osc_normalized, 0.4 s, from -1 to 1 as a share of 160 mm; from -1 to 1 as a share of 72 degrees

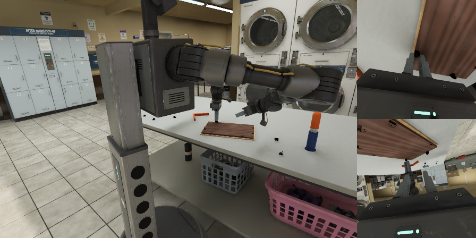R 500 -109 157, 1 87 -50, -100 0 0, 34. L 580 159 44, 0 0 -100, -81 -58 0, 14. Base. Camera -325 -770 492, 50 80 -32, 84 -55 -5

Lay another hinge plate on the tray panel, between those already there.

[0.000, 0.000, 0.000, 0.000, 0.000, 0.000, 0.38, -0.001, -0.008, 0.150, 0.000, 0.000, 0.000, 0.74, 0.000, 0.000, 0.000]
